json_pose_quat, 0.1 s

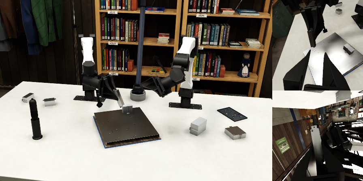R 422 -48 191, 36 93 -9, -93 36 0, 19. L 385 70 254, 11 -86 -49, -88 14 -44, 37. Camera 1689 208 791, -91 -12 -40, -14 99 2
{"right": {"position": [0.422, -0.048, 0.191], "rotation": [0.555, -0.420, 0.609, 0.381], "gripper": 0.019}, "left": {"position": [0.385, 0.070, 0.254], "rotation": [0.221, 0.473, -0.723, 0.452], "gripper": 0.037}}

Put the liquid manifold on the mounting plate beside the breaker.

{"right": {"position": [0.413, -0.032, 0.203], "rotation": [0.578, -0.459, 0.561, 0.374], "gripper": 0.009}, "left": {"position": [0.385, 0.071, 0.254]}}
